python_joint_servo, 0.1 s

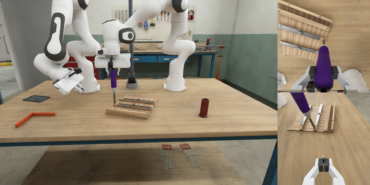R joints -4 5 -4 152 70 57 37, 442 -292 890, 6 79 -61, 98 -18 -14, 2. L joints 19 17 36 119 -12 48 61, 408 -107 976, 0 -1 -100, -1 -100 1, 33. Camera 1343 5 1186, -94 4 -33, 4 100 0
right.servo_j([-0.070, 0.095, -0.062, 2.647, 1.230, 1.001, 0.651])
right.gripper.move(0.002)
left.servo_j([0.324, 0.289, 0.628, 2.076, -0.216, 0.833, 1.068])
left.gripper.move(0.033)

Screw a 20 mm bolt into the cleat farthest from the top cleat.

right.servo_j([-0.045, 0.111, -0.024, 2.629, 1.292, 1.052, 0.531])
right.gripper.move(0.000)
left.servo_j([0.327, 0.296, 0.624, 2.081, -0.225, 0.819, 1.076])
left.gripper.move(0.000)
